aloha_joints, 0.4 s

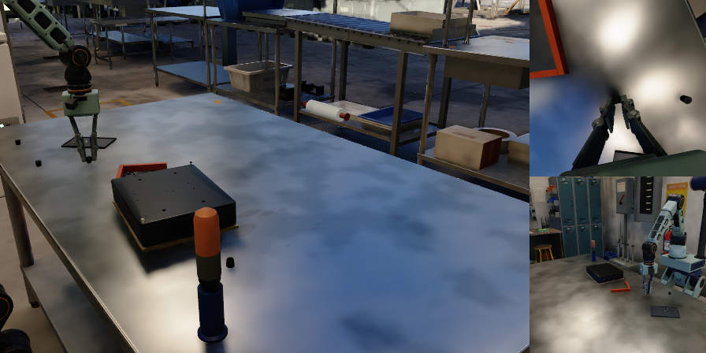R joints -27 36 -14 107 12 40 116, 487 125 34, -2 -2 -100, -94 33 1, 15. Torso joints 281. Base. Camera 83 -1298 532, 55 74 -38, 80 -59 -1
[-0.463, 0.633, -0.240, 1.860, 0.203, 0.691, 2.024, 0.11, 0.281, 0.000, 0.000, 0.000]

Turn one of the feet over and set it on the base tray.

[-0.644, 0.770, -0.356, 1.693, 0.064, 0.888, 2.232, 0.06, 0.281, 0.000, 0.000, 0.000]
